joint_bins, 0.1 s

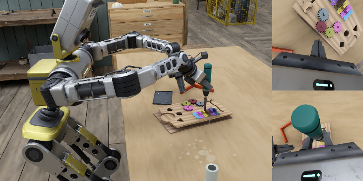R joints 105 18 -100 74 -99 49 -145, 640 5 162, 62 36 -70, 50 -87 0, 33. L joints 95 42 -92 88 -82 68 12, 547 139 74, 24 -34 -91, -57 -81 15, 2. Torso joints 243. Base. Camera 447 -1137 691, -9 90 -43, 100 8 -4

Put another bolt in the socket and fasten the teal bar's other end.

128 128 128 128 128 128 128 3 125 121 131 117 128 123 118 0 128 128 128 128
